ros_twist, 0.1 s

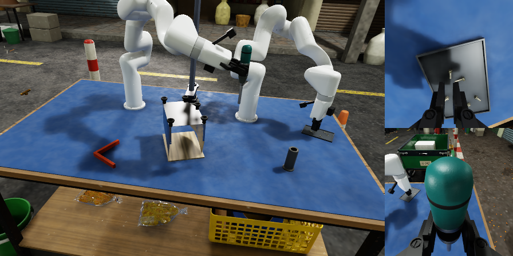R 472 239 417, 0 94 -35, 100 0 0, 34. L 160 673 51, 1 2 -100, -78 63 0, 11. Camera 1356 195 705, -84 -11 -53, -15 99 4

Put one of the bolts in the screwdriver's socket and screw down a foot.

right_twist: {linear: {x: 0.000, y: 0.000, z: 0.000}, angular: {x: 0.00, y: 0.00, z: 0.00}}
right_gripper: {position: 0.024}
left_twist: {linear: {x: 0.005, y: -0.007, z: -0.023}, angular: {x: 0.00, y: 0.00, z: 0.00}}
left_gripper: {position: 0.011}
